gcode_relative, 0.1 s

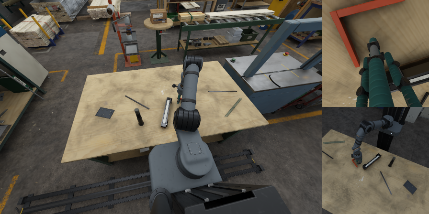R 598 -143 40, 0 1 -100, -100 -1 0, 39. Base. Camera 10 156 868, 55 -10 -83, -18 -98 0

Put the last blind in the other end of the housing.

G91 G1 X0.0 Y7.9 Z14.5 A0.0 B-0.1 C3.1 S37.8
